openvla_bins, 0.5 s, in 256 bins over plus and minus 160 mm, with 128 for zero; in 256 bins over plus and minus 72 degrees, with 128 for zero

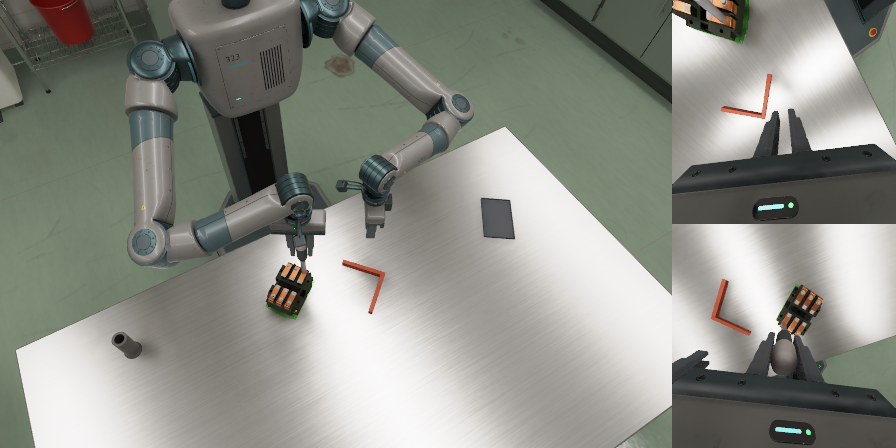R -90 69 1238, -1 53 85, -100 -2 0, 34. L 96 18 1327, 0 52 85, -1 -85 52, 17. Base. Camera 1293, 0 -52 -85

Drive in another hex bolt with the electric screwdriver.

128 128 128 128 128 128 48 128 128 128 128 128 128 33 128 128 128
